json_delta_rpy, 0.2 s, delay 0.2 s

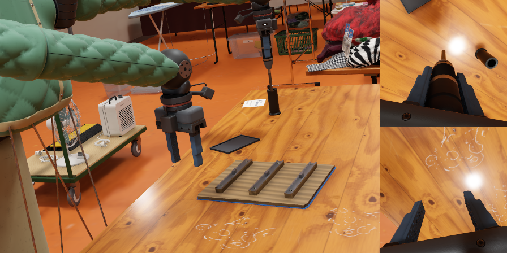R 660 -190 202, 0 0 -100, 94 -34 0, 60. L 635 631 272, 0 0 -100, -34 94 0, 35. Camera 1190 -1274 635, -41 87 -29, 91 38 -15

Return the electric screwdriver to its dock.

{"left": {"position": {"x": -12.1, "y": 43.0, "z": 5.3}, "grip": 0.00}}
